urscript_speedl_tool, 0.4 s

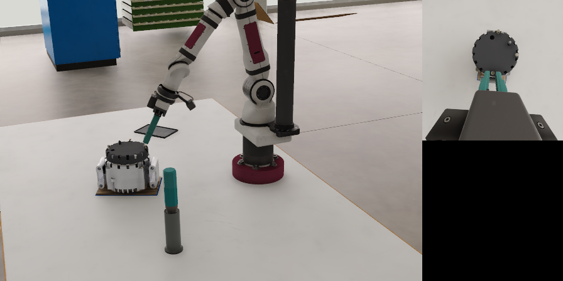R -212 637 1665, -43 90 -3, -1 2 100, 13. Camera 1561, -1 36 93, 100 2 0

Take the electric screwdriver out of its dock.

speedl(in_tool([0.009, -0.001, -0.021, 0.00, 0.00, 0.00]), a=5)
rq_move(213)
